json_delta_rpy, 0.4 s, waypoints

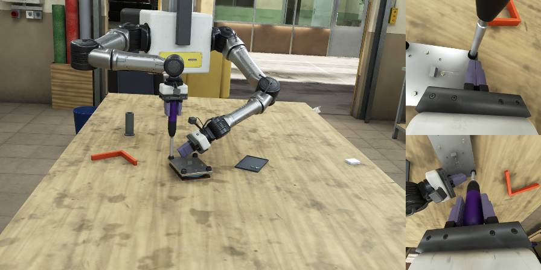R 477 -167 217, 0 1 -100, -4 -100 -1, 32. L 476 -121 51, -3 -85 -53, -100 4 0, 0. Base. Camera 1943 -690 633, -87 39 -31, 39 92 6

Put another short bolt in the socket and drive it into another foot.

{"right": {"position": {"x": -1.2, "y": -1.0, "z": -0.5}, "rotation": {"roll": 0.0, "pitch": -0.2, "yaw": -0.2}, "grip": 0.00}, "left": {"position": {"x": -1.6, "y": 0.7, "z": -2.7}, "rotation": {"roll": 0.3, "pitch": 0.2, "yaw": 0.0}, "grip": 0.05}, "base": {"forward": -0.1, "left": -0.1, "turn_left": 0.0}}
